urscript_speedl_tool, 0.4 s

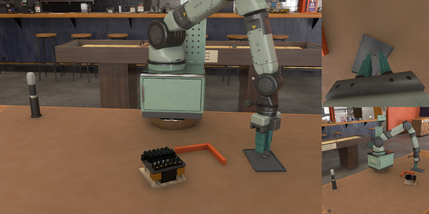R 342 468 960, 0 100 0, 81 0 59, 24. Camera 502, 0 32 95, 100 0 0

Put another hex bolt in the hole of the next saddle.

speedl(in_tool([0.001, 0.003, 0.000, 0.00, 0.00, 0.12]), a=5)
rq_move(189)
